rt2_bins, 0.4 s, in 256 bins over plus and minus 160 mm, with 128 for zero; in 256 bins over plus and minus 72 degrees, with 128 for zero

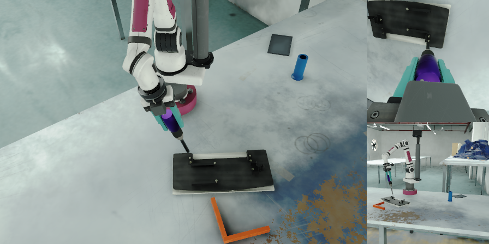R 284 77 199, -11 22 -97, 22 -95 -24, 37. Camera 812 264 857, -63 -18 -76, -21 98 -6

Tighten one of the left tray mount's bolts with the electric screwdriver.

0 133 155 133 110 120 129 255
